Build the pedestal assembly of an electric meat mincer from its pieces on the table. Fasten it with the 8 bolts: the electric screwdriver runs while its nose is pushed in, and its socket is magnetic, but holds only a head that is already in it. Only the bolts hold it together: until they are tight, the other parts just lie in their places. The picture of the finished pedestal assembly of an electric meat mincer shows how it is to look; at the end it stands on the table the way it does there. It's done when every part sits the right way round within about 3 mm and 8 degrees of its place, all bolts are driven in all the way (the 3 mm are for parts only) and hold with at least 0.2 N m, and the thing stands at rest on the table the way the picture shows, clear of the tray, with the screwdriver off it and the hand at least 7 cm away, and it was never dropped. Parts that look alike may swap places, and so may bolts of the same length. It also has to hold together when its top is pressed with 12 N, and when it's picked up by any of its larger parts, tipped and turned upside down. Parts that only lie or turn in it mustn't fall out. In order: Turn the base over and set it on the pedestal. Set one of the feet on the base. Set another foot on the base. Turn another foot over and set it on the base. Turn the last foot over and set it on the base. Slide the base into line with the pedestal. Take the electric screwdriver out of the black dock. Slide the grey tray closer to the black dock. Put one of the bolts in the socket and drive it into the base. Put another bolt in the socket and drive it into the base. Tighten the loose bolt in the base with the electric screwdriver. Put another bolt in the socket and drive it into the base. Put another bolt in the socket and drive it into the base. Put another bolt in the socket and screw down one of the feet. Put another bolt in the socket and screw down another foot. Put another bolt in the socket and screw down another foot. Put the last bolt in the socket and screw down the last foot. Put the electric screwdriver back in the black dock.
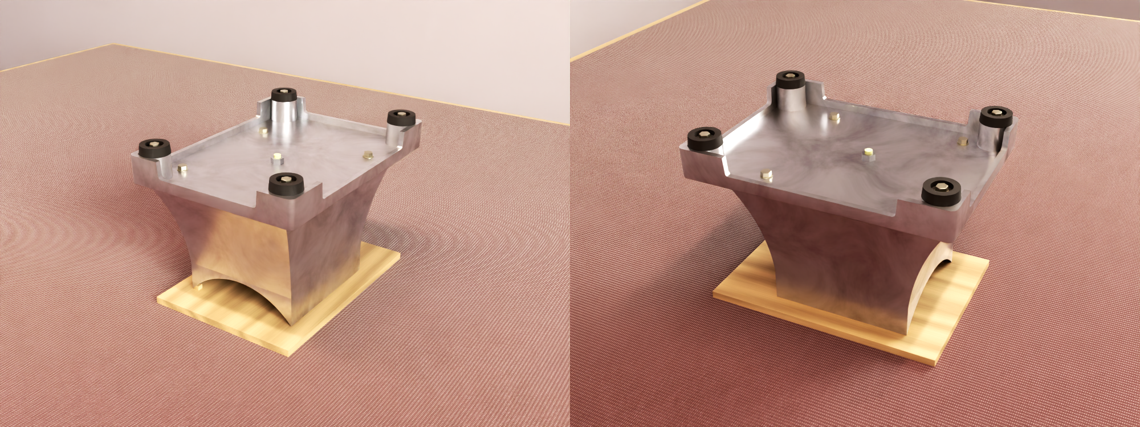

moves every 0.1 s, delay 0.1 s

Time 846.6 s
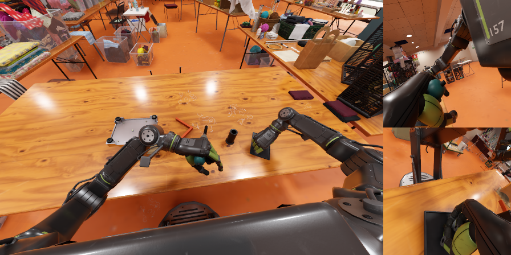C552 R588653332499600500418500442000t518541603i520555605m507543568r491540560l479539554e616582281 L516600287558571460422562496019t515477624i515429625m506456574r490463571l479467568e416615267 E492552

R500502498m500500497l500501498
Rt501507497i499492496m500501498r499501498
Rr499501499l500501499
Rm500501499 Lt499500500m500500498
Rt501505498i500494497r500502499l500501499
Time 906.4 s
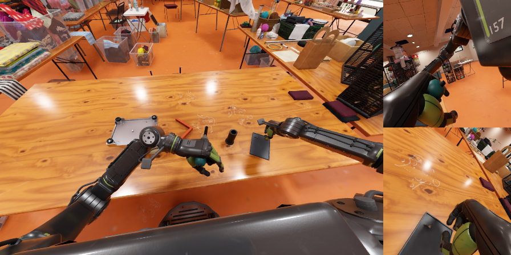C552 R597644350500600499536500593005t518533606i518561608m506543574r490540566l479539560e627566267 L516601287558571461422562495020t515478625i515429625m506456575r490463571l479467568e418617265 E492552

R488515503501496500500
R494511501 Lm501500498
R497508499500501500500
R499505497500505500500 Lt500501500
R498502495500511500500
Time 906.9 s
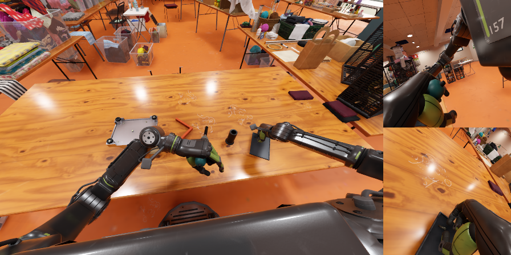C552 R593651352500600500530500595005t518533606i518561608m506543574r490540566l479539560e625572269 L516601287558571461422562495019t514477624i515429625m506456574r490463571l479467568e418617265 E492552

R496499495500515500500 Lt501501501r500495488
R496498495500518500500
R496498495500518499500
R496499495500518499500e494510509
R496498496500516500500 Lt500499500m499500498
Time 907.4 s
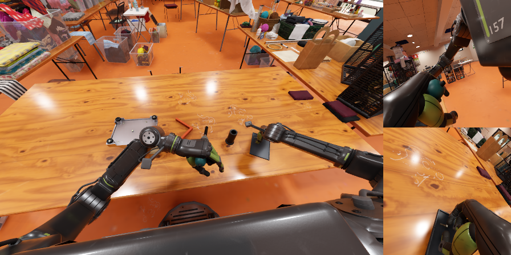C552 R591652350500600500555500583005t518533606i518561608m506543574r490540566l479539560e622577272 L516601287558571461422562495021t515478625i515429625m507456574r491463571l479467568e418617265 E492552

R498495497500511500500
R498491498500506500500 Lr499495489l500494485
R498487499
R499486500499498499500 Lt500499500
R499489501498492498500 Lm500500499
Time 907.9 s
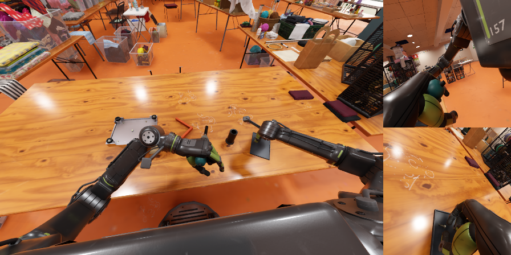C552 R590649349500600500570500572005t518533606i518561608m506543574r490540566l479539560e621578274 L516600287558571461422562495020t515478625i515429625m506456574r490463571l478467568e418617266 E492552

R497492503497487497500
R496495503496484496500
R496497503496483495500
R497498503496483495500 Lm501499498
R497498503496483496500
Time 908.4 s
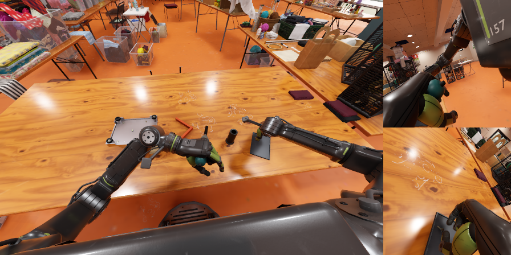C552 R589645350507600494551501586005t518533606i518561608m506543574r490540566l479539560e622576274 L516600287558571461422562495020t515478625i515429625m506457575r490463571l478467568e418617266 E492552

R497498503496483496500
R497498503496482496500
R497498503496482496500
R496498503496483496500
R496498504496483496500 Lt499499499m500500499
